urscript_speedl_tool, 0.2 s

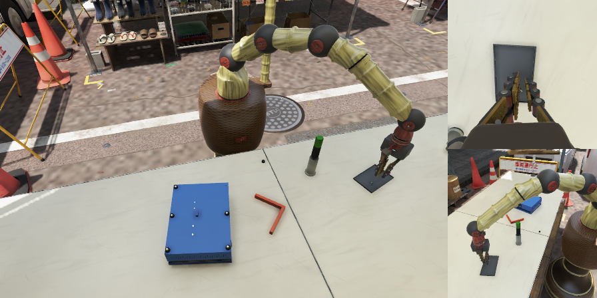R 633 901 750, 0 100 -1, 61 -1 -79, 11. Base. Camera 961, -3 70 71, 100 4 0

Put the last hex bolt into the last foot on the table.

speedl(in_tool([-0.006, 0.001, 0.000, 0.01, 0.00, -0.04]), a=5)
rq_move(234)
set_base([0.000, 0.000, 0.00])
